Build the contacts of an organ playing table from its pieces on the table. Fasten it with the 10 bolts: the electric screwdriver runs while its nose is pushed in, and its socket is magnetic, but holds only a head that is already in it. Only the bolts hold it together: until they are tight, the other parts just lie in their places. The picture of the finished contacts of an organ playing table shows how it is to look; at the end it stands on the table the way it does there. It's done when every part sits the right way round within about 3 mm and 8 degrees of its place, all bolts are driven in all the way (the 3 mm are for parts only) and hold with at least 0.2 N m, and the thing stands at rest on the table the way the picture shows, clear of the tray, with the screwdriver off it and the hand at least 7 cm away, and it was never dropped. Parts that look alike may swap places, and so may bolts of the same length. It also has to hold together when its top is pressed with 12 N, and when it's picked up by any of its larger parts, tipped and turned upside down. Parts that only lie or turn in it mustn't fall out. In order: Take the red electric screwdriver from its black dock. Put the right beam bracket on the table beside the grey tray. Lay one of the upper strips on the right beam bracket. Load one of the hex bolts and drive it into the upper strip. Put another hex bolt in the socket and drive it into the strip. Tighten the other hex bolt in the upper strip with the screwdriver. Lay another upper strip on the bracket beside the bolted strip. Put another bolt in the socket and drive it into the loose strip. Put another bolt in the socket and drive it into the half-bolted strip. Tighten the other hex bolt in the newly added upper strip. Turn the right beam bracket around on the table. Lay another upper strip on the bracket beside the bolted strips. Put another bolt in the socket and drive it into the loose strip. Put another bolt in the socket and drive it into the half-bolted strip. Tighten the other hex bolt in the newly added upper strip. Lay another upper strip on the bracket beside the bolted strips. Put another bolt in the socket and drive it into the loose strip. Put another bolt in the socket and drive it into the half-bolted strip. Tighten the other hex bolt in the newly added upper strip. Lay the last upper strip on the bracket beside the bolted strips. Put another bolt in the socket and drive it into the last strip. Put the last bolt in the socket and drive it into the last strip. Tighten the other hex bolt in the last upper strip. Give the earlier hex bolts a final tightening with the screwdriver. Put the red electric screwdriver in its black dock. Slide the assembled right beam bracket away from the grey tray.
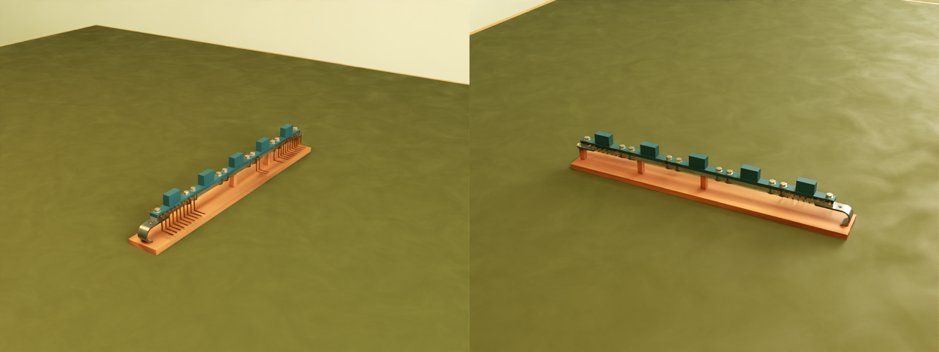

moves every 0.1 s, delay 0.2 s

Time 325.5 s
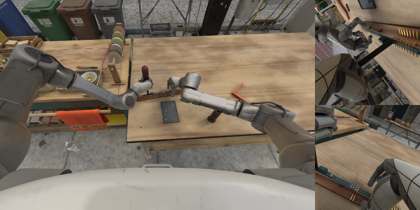C557 R520664385476597495476499597021t515525622i517577623m506547580r489543571e607606306 L481640394486509599401491487000t523433613i522455568m505457569r489460564e403568333 E500558

hold
hold
Lm501492496
hold
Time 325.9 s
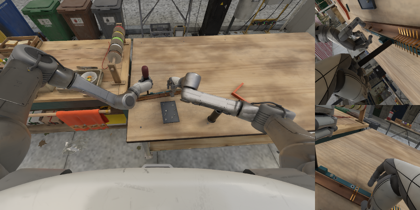C557 R520664385476597495476499597021t515525622i517577623m506547580r489543571e607606306 L481640394486509599401491487000t523433613i522455568m505457569r489460564e403568333 E500558

L500501498
L500500498r500492494
L500499499
L500499499
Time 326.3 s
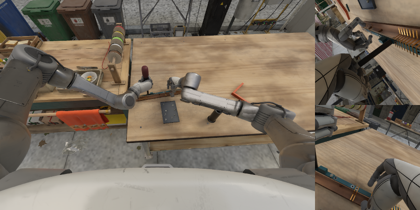C557 R520664385476597495476499597021t515525622i517577623m506547580r489543571e607606306 L481640394486509599401491487000t523433613i522455568m506457569r489460564e403567333 E500558

L500499498
L500498498
Lm499492496
hold
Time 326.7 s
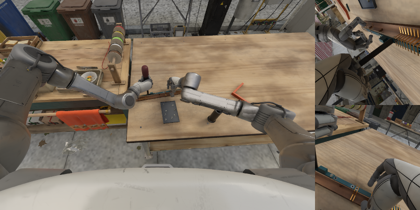C557 R520664385476597495476499597021t515525622i517577623m506547580r489543571e607606306 L481639394486509599401490487000t523433613i522455568m506457569r490460564e403567332 E500558

hold
Lr499493493
Li499500497
hold
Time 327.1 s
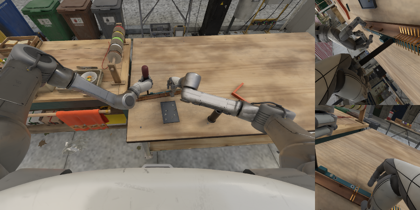C557 R520664384476597495476499597021t515525622i517577623m506547580r489543571e607606305 L481639393486509599401490487000t523433613i522455568m506457569r490460564e402567332 E500558

hold
hold
Lm500492496
Li500499497
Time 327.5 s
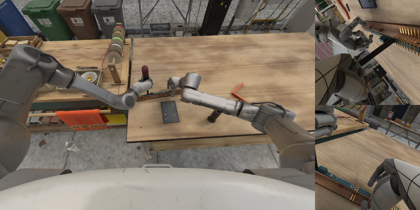C557 R520664384476597495476499597021t515525622i517577623m506547580r489543571e607606305 L481639393486509599401490487000t523433614i522455568m506457569r489460564e402567332 E500558

hold
hold
hold
hold
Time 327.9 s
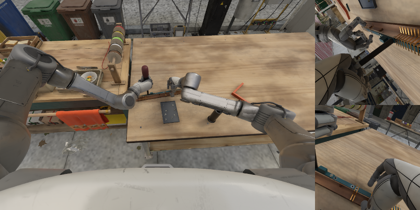C557 R520664384476597495476499597021t515525622i517577623m506547580r489543571e607606306 L481639393486509599401490487000t523433613i522455568m506457569r489460564e402567332 E500558

hold
hold
hold
hold
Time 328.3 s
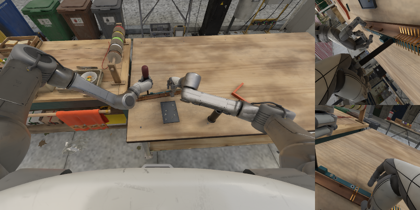C557 R520664384476597495476499597021t515525622i517577623m506547580r489543571e607606306 L481639393486509599401490487000t523433613i522455568m506457569r489460564e402567332 E500558

hold
hold
hold
hold
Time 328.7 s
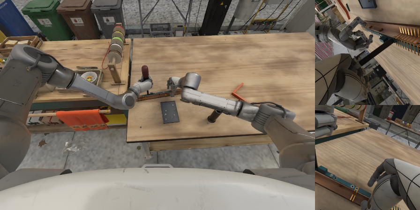C557 R520664384476597495476499597021t515525622i517577623m506547580r489543571e607606306 L481639393486509599401490487000t523433613i522455568m506457569r489460564e403567332 E500558

hold
hold
Lm501492496
hold
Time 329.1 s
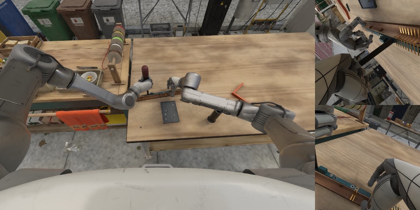C557 R520664384476597495476499597021t515525622i517577623m506547580r489543571e607606306 L481639393486509599401490487000t523433613i522455568m506457569r489460564e402567332 E500558

hold
Lm500492496
Li500499497
hold
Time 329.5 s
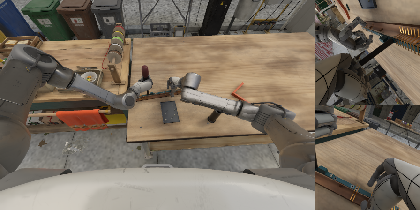C557 R520664384476597495476499597021t515525622i517577623m506547580r489543571e607606306 L481639394486509599401490487000t523433613i522455568m507457569r489460564e402567332 E500558

hold
hold
Lm499492496
hold
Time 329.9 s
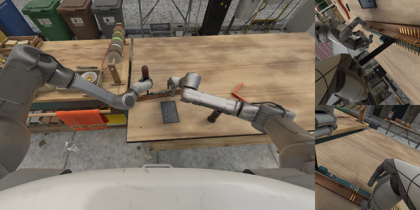C557 R520664384476597495476499597021t515525622i517577623m506547580r489543571e607606306 L481639394486509599401490487000t523433613i522455568m506457569r489460564e402567332 E500558

hold
hold
hold
hold
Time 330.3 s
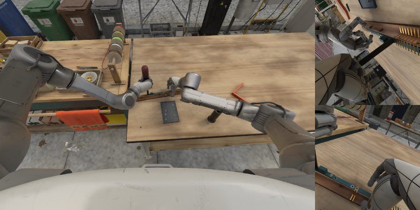C557 R520664384476597495476499597021t515525622i517577623m506547580r489543571e607606306 L481639394486509599401490487000t523433613i522455568m506457569r489460564e402567332 E500558

hold
hold
Lr499493493
Lm500492496
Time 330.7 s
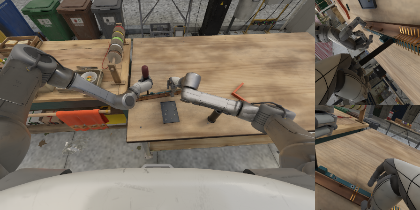C557 R520664384476597495476499597021t515525622i517577623m506547580r489543571e607606306 L481639393486509599401490487000t523433613i522455568m506457569r489460564e403567332 E500558

hold
hold
hold
hold
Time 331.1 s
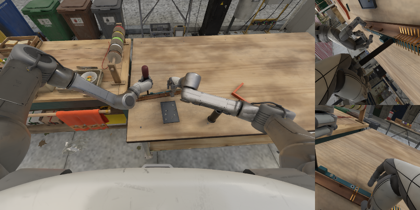C557 R520664384476597495476499597021t515525622i517577623m506547580r489543571e607606305 L481639393486509599401490487000t523433613i522455568m506457569r489460564e402567332 E500558

L498499498501500498500
L495499497501500495500
L492500497502500492500e496508496
L490501497503500489500
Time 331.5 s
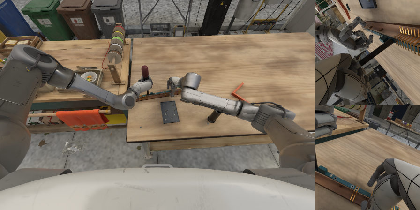C557 R520664384476597495476499597021t515525622i517577623m506547580r489543571e607606306 L481639393486508599401492487000t523433613i522455568m506457569r489460564e402568332 E500558

L489502497503500488500
L488502497503500487500
L488503497503500487500
L488504497503500487500e497514494
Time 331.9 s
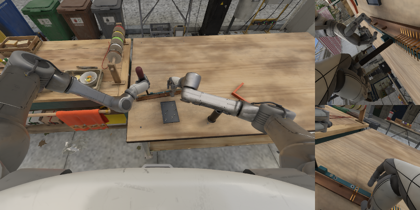C557 R520664384476597495476499597021t515525622i517577623m506547580r489543571e607606306 L477639393487507599401507486000t523433613i522455568m506457569r489460564e399571329 E500558

L489504497503500487500
L491503497503500489500
L493502497503500492500
L495501498502500495500
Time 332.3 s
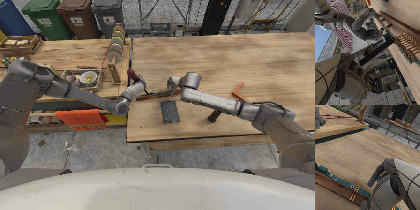C557 R520664384476597495476499597021t515525622i517577623m506547580r489543571e607606306 L473640392488506599405527486000t523433613i522455568m506457569r489460564e396576326 E500558

L497499499501500497500
L499497499
L499494499r500493493
L499493499
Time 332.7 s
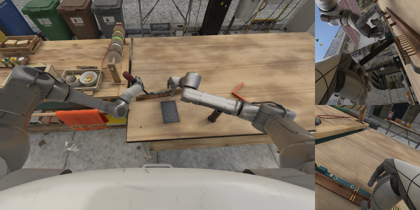C557 R520664384476597495476499597021t515525622i517577623m506547580r489543571e607606306 L470641391489505599408537488000t523433613i522455568m506457569r489460564e395580324 E500558

L499494499m501492496
L500495498
L500496498
Lm500492496
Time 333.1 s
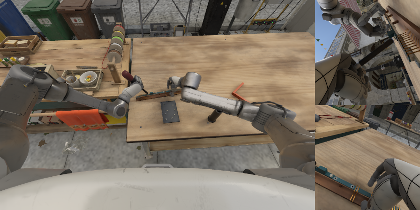C557 R520664384476597495476499597021t515525622i517577623m506547580r489543571e607606306 L470639391488504599408537488000t523433613i522455568m506457569r490460564e394579324 E500558

hold
Lm499492496
hold
hold
hold
Li500499496
Lr499493494
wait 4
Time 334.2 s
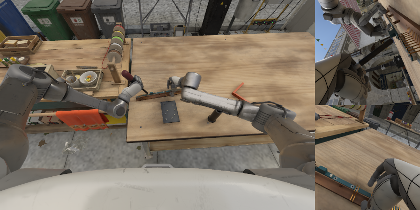C557 R520664384476597495476499597021t515525622i517577623m506547580r489543571e607606306 L470639391488504599408537488000t523433613i522455568m506457569r489460564e394578324 E500558

hold
hold
hold
Li499499497
hold
Lr499493493
hold
hold
Li500499497
hold
hold
hold
hold
hold
hold
hold
hold
hold
hold
hold
hold
hold
hold
hold
hold
Lr500493493
hold
hold
hold
hold
hold
hold
hold
Lr499493493
hold
hold
hold
hold
hold
hold
hold
hold
hold
Li500499497
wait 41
Lm501492495
hold
hold
Lm500492496
hold
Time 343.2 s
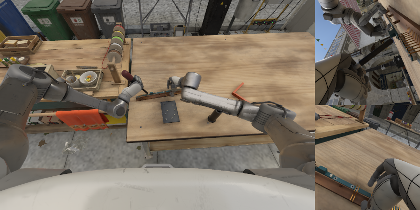C557 R520664384476597495476499597021t515525622i517577623m506547580r489543571e607606306 L470639391488504599408537488000t523433613i522455568m507457569r489460564e394578324 E500558

hold
Lm499492496
hold
Li499498498
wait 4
Li500499497
hold
hold
Lr499492494
hold
R500498499 L500496499
R500495499 L498490498499499501500e499492502
R502490498500502500500 L496481496499497502500
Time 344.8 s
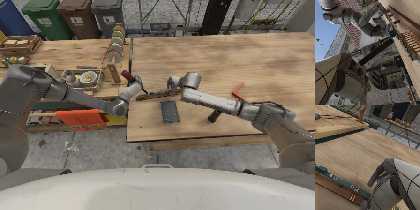C557 R520664384476597495476499597021t515525622i517577623m506547580r489543571e607606306 L470639391488504599408537488000t523433613i522455568m506457569r489460564e394578324 E500558

R507484497500506501500 L491470493499496503500
R515480495500512503500 L484463490498495504500e480473496
R527481492500520505500 L475462486498493505500
R538485490500526506500t500502500i500498500 L469466483498492506500e474473488
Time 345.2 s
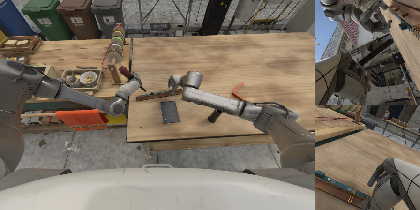C557 R522659384474597496482499598021t515525622i517577623m506547580r489543571e608605305 L466630389484505599407533483000t523433613i522455568m506457569r489460564e390573323 E500558

R546490488501529507500e517514465 L465473482498492506500i500499497
R551494486502529507500t500505499i500495499m500500498r500500498 L462477482498492505500r500493493
R552498486502526507500t500507499i501494498m500500496r500500497 L459481482498492505500
R553502486502523506500t500506499i501494498r500500497 L458486481498491506500e476482477
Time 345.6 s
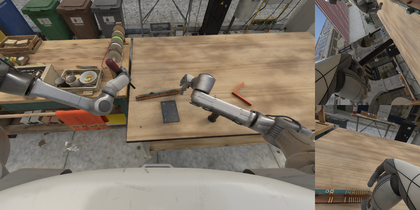C557 R539652380465593509521498598019t516526622i517575623m506547580r489543571e616610293 L452616382472506596407525472000t523433613i522455568m506457569r489460564e379560318 E500558

R552503487503518506500t500499501i500501501m500500499r500500499 L458488482498491506500
R553505487504513506500m500500502r500500503e521497461 L457490482497491506500e479483476
R553506487504508506500 L456493481497491505500r499493493
R553507487504504505500m500500503 L457494481497491505500e481484473
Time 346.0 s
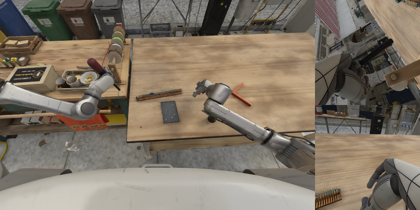C557 R561654376461589524550499587013t516530622i518572623m506547576r489543568e623614274 L433612375460506591410516460000t523433613i522455568m506457569r490460564e367552308 E500558

R553509488504502506500t500499500 L456496480496491505500e480489468
R551511488505501506500 L456497481496491505500
R547513489505500506500 L455499481496491505500
R541517490504500505500e509496478 L457502482495490505500
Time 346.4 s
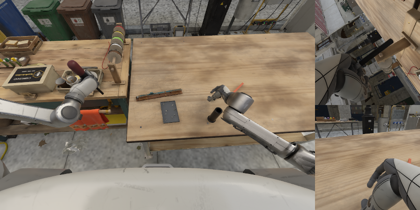C557 R584657371455584531555499584016t516528622i518574624m506547580r489543571e634609257 L412610366448507585415506448000t523433613i522455568m506457569r489460564e358545294 E500558

R529515493503501503500 L459503484495489506500
R517510496502501502500 L464503486495490505500
R507505498 L473503489495492504500
L484502492496494503500
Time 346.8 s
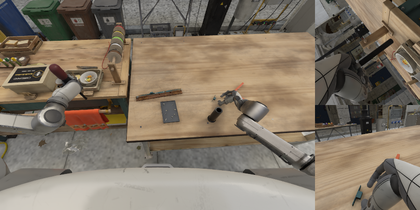C557 R599663368450579535555498583017t516528622i518574624m506547580r489543571e637606247 L393611359436507576423495436000t523433613i522455568m506457569r489460564e352540281 E500558

L493501496
hold
hold
L501498499500499499500
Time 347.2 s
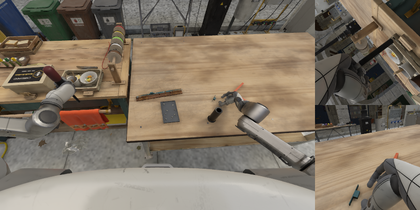C557 R600664368449578536555498583017t516528622i518574624m506547580r489543571e637606246 L387612356431508571428490431000t523433613i522455568m506457569r489460564e351539277 E500558

hold
hold
Li500499496
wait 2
Lm501492496
hold
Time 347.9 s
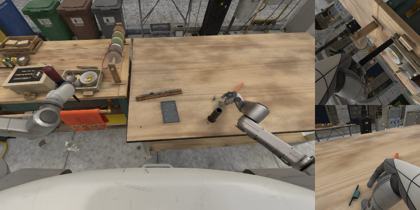C557 R600664368449579536555498583017t516528622i518574624m506547580r489543571e637606246 L387612356430508571429490431000t523433613i522455568m506457569r489460564e351539278 E500558

hold
Lm500492496
hold
hold
Lm499492496
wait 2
Lr499493492
R499500500 Li499499497
R497501502
R494503505500499500500 Lr499493493
R491504508 Li500499497
R490505508500499500500
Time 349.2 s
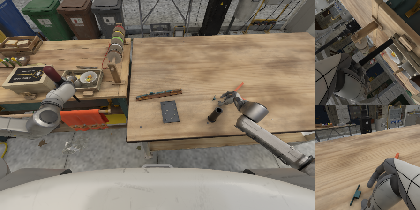C557 R599664369449578536555498583017t516528622i518574624m506547580r489543571e637607247 L387612356430508571429490431000t523433613i522455568m506457569r489460564e351539278 E500558

R491505508
R494504506
R496505503
R498504501
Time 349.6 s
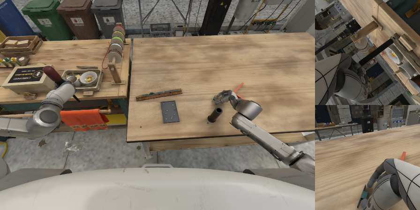C557 R595667373449579535554498584017t516528622i518574624m506547580r489543571e634610251 L387612356430508571429490431000t523433613i522455568m506457569r489460564e351539278 E500558

R500504499
R500503499
R500502499 Lr500493493
hold
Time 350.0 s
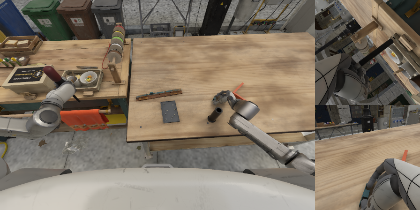C557 R594669373449579535554498584017t516528622i518574624m506547580r489543571e632612252 L387612356430508571429490431000t523433613i522455568m506457569r489460564e351539278 E500558

hold
Rt500503500i500497500
Rt501505500i501495500 Lm500492496
hold
Rt501504500i501495500
Rt501504500i500495500
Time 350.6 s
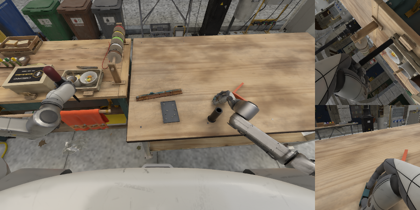C557 R594669374449579535554498584012t516530622i518571624m507547580r489543571e632612252 L387612356430508571429490431000t523433613i522455568m506457569r490460564e351539278 E500558

Rt501504500i500495500
Rt501504500i500495500
Rt500499501i500499500
Rt500501500i500497499m500500499r500500499 Lr499493494
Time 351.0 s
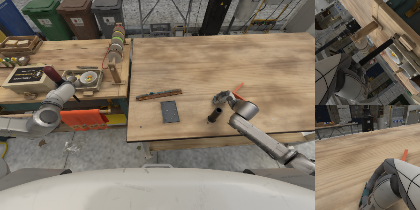C557 R594669374449579535554498584006t517534622i519566624m507547580r489543571e632612252 L387612356430508571429490431000t523433613i522455568m506457569r490460564e351539278 E500558

Rm500500497r500500497
Rt500503499i500496498
Rm500500497r500500497
Rr500501498
Rm500500498r500501498
Ri500497499
R501498499500499500500
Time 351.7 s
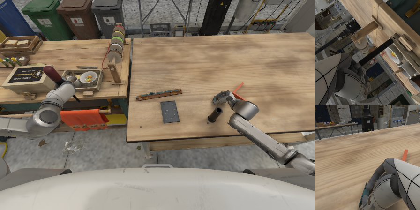C557 R594669374449579535554498584005t517535622i518565624m507547576r489544567e632612252 L387612356430508571429490431000t523433613i522455568m506457569r489460564e351539278 E500558

R501496500
R501493502500498500500
R501491505500497500500
R503491508500494500500
R504493511500492500500 Lr499493493
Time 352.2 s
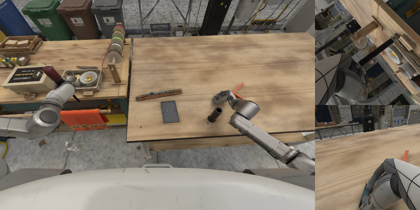C557 R594668374448579534553498585005t517535622i518565624m507547575r489544566e633610253 L387612356430508571429490431000t523433613i522455568m506457569r489460564e351539278 E500558

R505494513500492500500
R506495515500491500500
R505496515500490500500
R505497514500491500500
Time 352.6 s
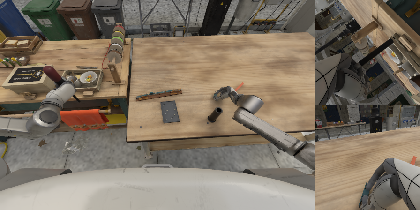C557 R595665379445579528544498590005t517535622i518565624m507547575r489544566e638603260 L387612356430508571429490431000t523433613i522455568m506457569r489460564e351539278 E500558

R505498514500491500500
R505499514500491500500
R505499514500491500500
R505501514500491500500t500503499
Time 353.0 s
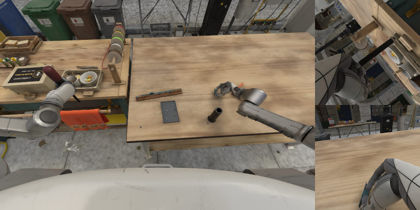C557 R597665385441578520530498595005t517535622i518565624m507547575r489544566e641592272 L387612356430508571429490431000t523433613i522455568m506457569r489460564e351539277 E500558

R505502515500491499500t500503499
R505503514500491499500t500503499
R505504513500492499500t500503499
R504506511499493499500t500503499
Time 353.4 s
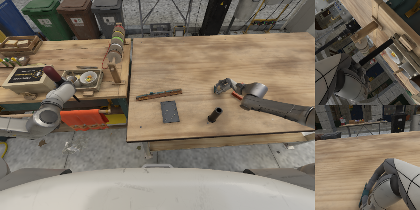C557 R598666391439578512517498599005t517535622i518565624m507547575r489544566e641580287 L387612356430508571429490431000t523433613i522455568m506457569r489460564e351539277 E500558

R502504508499494496500t500503499 Lr500493493
R500502505499496490500t500503499
R498501501499498484500t500503499
R496497500499500480500t500503500
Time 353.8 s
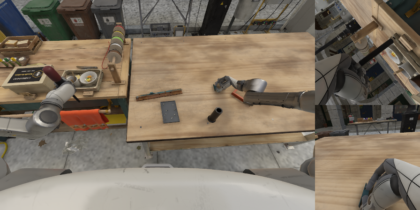C557 R600668396440580505506498600005t517535622i518565624m507547575r489544566e635573301 L387612356430508571429490431000t523433613i522455568m506457569r489460564e351539277 E500558

R495496499498500477500t500502500
R495496499498500476500e499494505
R495497499499500476500t500503499
R495497499499500475500t500503499 Lr499493493
